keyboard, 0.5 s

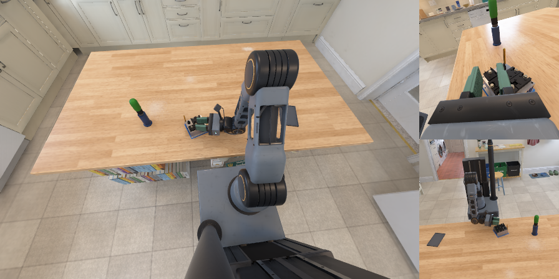R -52 567 386, -99 9 10, 10 0 100, 30. Base. Camera 654, 0 88 47, 100 0 0

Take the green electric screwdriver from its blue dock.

> a35 r82 w5 k4 q17 l9 z32
